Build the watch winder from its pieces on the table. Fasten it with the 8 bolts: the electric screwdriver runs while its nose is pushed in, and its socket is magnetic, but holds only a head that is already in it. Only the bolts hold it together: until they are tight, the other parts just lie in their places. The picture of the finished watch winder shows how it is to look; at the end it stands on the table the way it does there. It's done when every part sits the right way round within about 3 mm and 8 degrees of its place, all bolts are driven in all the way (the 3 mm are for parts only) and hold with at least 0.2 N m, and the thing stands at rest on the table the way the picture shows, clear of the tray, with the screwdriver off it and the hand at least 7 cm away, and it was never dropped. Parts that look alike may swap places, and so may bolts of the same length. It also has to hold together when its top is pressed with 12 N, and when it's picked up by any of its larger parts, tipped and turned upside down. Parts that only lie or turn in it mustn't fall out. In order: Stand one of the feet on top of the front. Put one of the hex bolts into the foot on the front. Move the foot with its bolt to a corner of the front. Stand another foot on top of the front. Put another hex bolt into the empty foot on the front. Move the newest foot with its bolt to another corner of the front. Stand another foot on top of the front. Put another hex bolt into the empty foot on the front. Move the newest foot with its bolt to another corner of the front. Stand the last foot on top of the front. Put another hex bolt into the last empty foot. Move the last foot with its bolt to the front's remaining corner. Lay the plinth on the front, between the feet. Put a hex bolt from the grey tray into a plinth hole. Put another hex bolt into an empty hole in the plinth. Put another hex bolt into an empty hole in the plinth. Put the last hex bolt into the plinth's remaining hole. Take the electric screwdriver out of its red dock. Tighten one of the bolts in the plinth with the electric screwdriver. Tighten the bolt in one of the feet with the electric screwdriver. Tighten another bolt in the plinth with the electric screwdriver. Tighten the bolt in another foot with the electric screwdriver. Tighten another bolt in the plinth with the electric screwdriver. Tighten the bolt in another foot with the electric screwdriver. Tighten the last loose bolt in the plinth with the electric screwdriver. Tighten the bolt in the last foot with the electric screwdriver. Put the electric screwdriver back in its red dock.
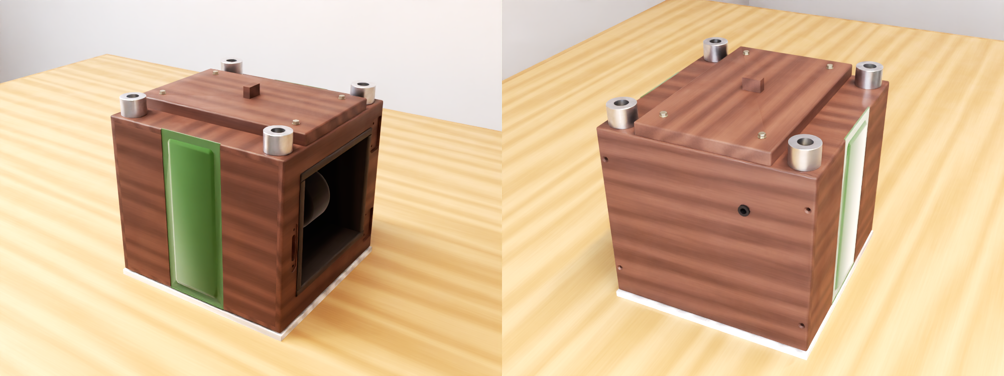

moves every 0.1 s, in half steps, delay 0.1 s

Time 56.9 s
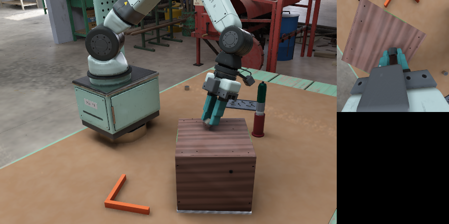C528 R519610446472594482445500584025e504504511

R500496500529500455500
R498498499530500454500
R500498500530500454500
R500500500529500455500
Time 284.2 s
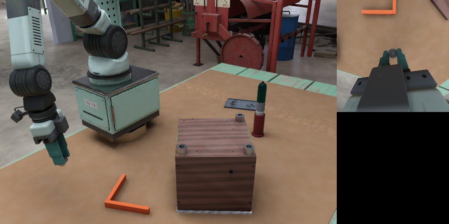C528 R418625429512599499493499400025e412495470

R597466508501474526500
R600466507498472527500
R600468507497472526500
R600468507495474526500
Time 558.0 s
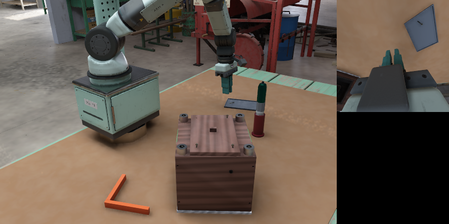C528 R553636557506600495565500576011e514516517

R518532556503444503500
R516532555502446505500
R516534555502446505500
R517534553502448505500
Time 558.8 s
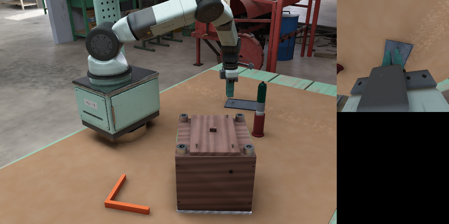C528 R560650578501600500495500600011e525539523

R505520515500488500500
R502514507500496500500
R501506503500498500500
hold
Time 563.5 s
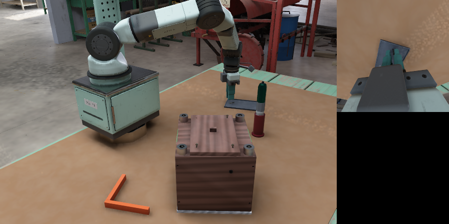C528 R561654581500600500486500599011e527546526

R507504503
R506508502
R504510500
R504508500
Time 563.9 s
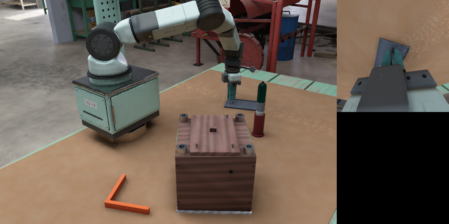C528 R563655581500600500486500599011e527547526

R504508501
R504510501
R502510501
R500510500
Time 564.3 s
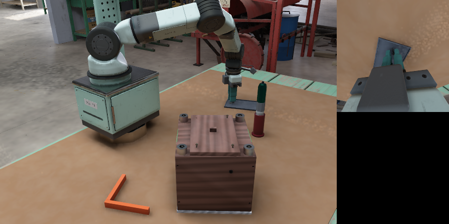C528 R564657581500600500486500599011e528549527

R500510500
R500510500
R500510500
R500510500
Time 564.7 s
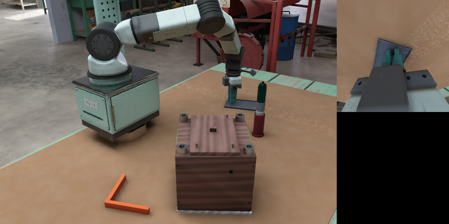C528 R564659581500600500486500599011e528550527

R500510500
R501512503
hold
R500500500
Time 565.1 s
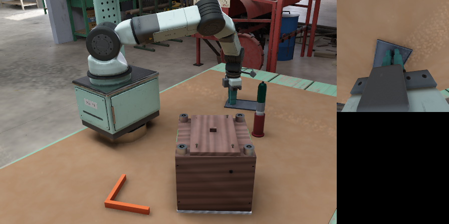C528 R564661581500600500486500599011e528552528

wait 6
R500500500500500500489
hold
hold
hold
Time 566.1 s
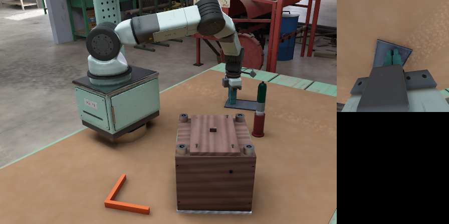C528 R564661581500600500486500599006e528551528

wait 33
R500496500
R499486497
R495474485500504500500
R490464464500516500500
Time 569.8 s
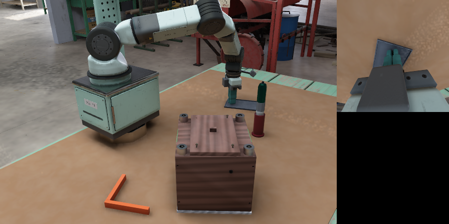C528 R564660581500600500486500599006e528551527

R486456439500526500500
R482450421500534500500
R480446411500540500500
R479446407499542502500
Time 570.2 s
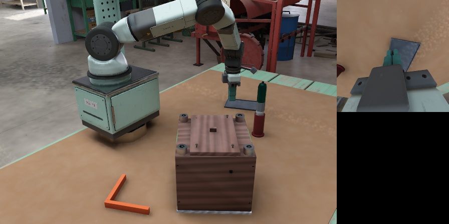C528 R561651570501600500503500600006e525539519

R479450407499542502500
R475452405499542502500
R475452405499542502500
R477452406500542500500
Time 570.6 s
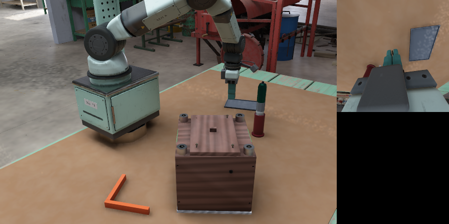C528 R556640550500600500533500594006e517524506

R477454406500540500500
R475452401500542500500
R475454401499542502500
R478456404499542502500
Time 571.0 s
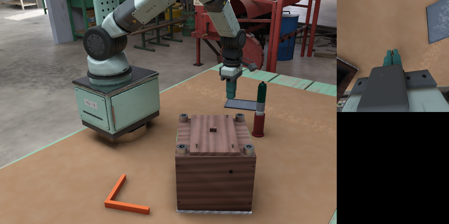C528 R551630530501600500560499580006e506512495

R480458405499542502500
R481458403500542500500
R479460401500542500500
R479462396500542500500
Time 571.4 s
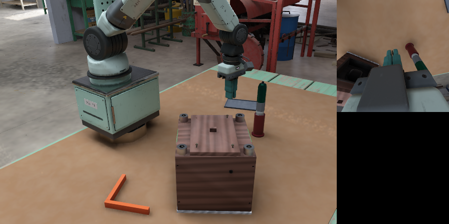C528 R547621510500600500582500558006e494504486

R478464398499542502500
R477464395499544502500
R476466399500544500500
R476470404500542500500
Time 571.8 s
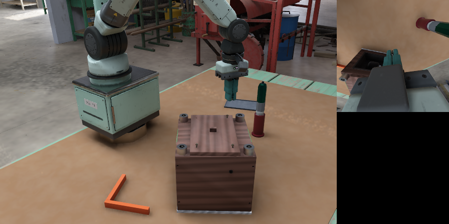C528 R542613488500600500596500529006e482499480

R477472402500544500500
R478474400500544500500
R477476395498544499500
R476482397497542501500
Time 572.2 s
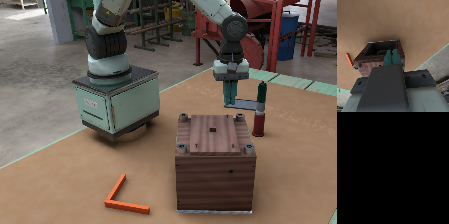C528 R537607467500600500600500497006e474496475

R476488397499542502500
R476498399500540500500
R479510413500536500500
R486526439500526500500
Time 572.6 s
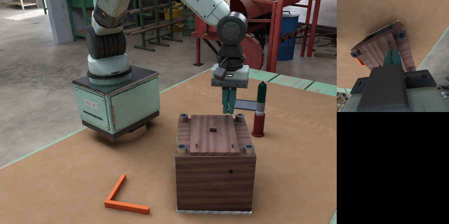C528 R532604445500600500594500467006e470498470

R492532463498516499500
R497526484498506499500
R500518496
R500508500500500500500
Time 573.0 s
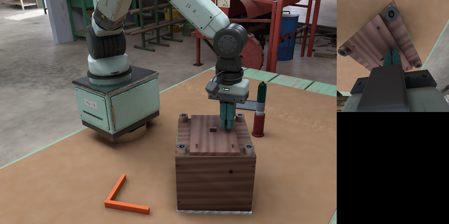C528 R530609436500600500589500455006e471502465

hold
hold
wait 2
R500502500
R500506500
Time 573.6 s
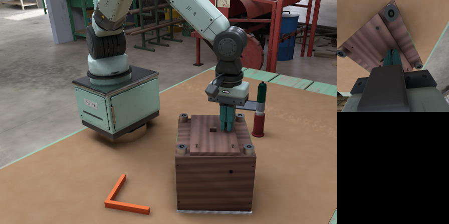C528 R530610436500600500589500455006e471503465

R500510500
R502510501
R502508501
R500500500
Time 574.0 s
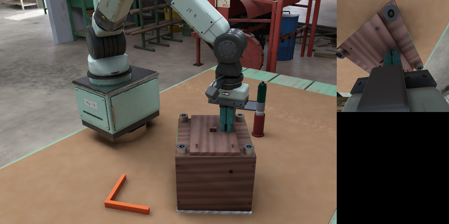C528 R530612436500600500589500455006e471504465

hold
hold
hold
hold
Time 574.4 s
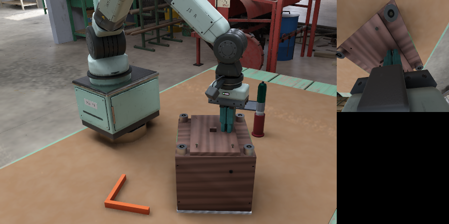C528 R530612436500600500589500455006e471504465

hold
R500500500500500500515
R500500500500500500505
hold
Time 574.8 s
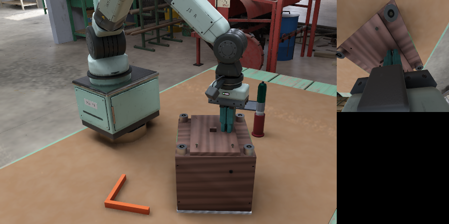C528 R530612436500600500589500455007e471504465

hold
hold
R500500500505500498500
R500498500510500495500
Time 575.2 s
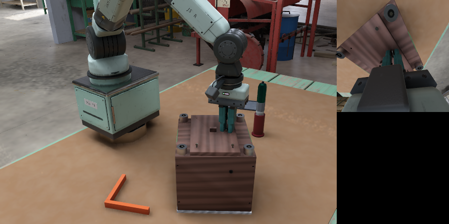C528 R530612436500600500589500455011e471504465

R500498500521500491500
R500496500532500484500
R500494500540500479500
R499492502544500478500
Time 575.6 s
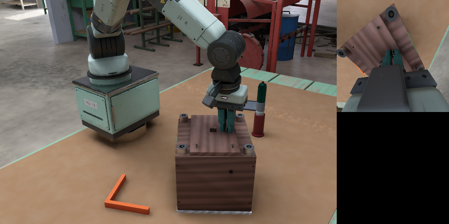C528 R530611436509598518589500455011e466507458

R500492500545500476500
R500494500548502475500
R500496500548500475500
R501496498545500476500
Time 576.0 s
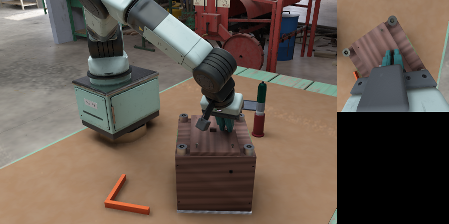C528 R530610436525584548589500454011e455519446

R499498497542500479500
R498498499537500482500
R500500500526500486500
R502500501518500492500
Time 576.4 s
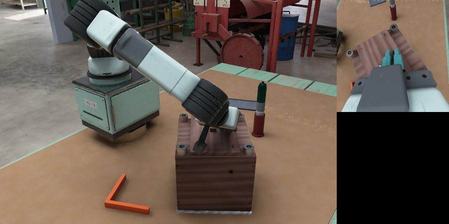C528 R529609436535563569589500455011e448535437

R499500502508500495500
hold
hold
hold
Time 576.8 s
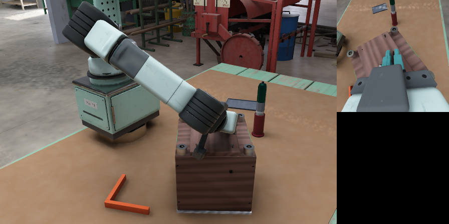C528 R530609436537558573589499454011e447539435

hold
hold
hold
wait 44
R500500500502500501489
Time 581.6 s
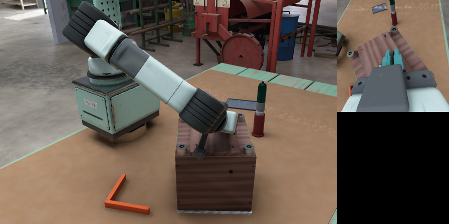C528 R530609436537558572589499454011e447539435

hold
R500500500500500500500
hold
hold
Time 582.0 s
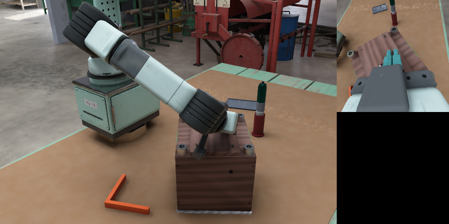C528 R530609436537558573589500454006e447540435

hold
hold
hold
hold
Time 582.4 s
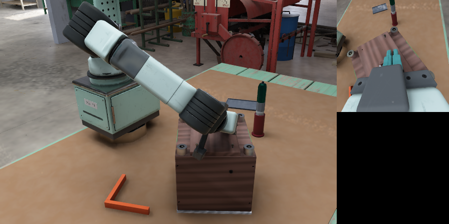C528 R530609436537558573589500454006e447540435

hold
hold
hold
hold
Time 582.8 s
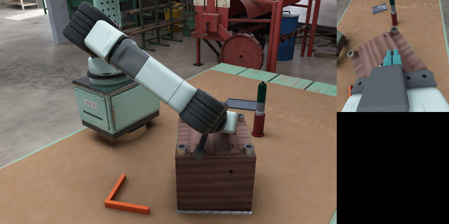C528 R530609436537558573589500454006e447540435

hold
hold
hold
hold
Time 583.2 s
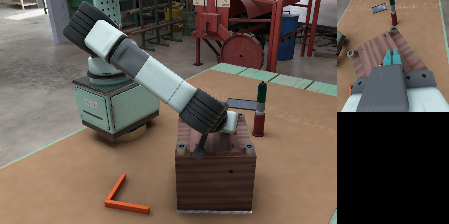C528 R530609436537558573589500454006e447540435

hold
hold
hold
hold
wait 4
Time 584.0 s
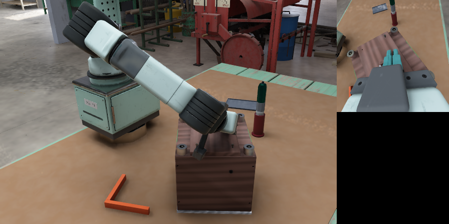C528 R530609436537558573589500454006e447540435

hold
hold
hold
hold
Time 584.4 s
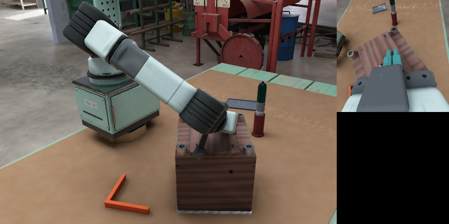C528 R530609436537558573589500454006e447540435

hold
hold
hold
hold
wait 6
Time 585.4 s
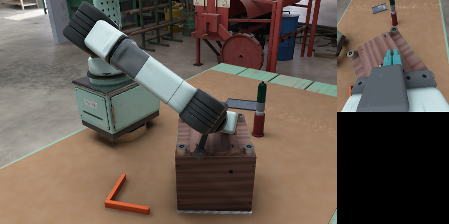C528 R530609436537558573589500454006e447540435

hold
hold
hold
hold
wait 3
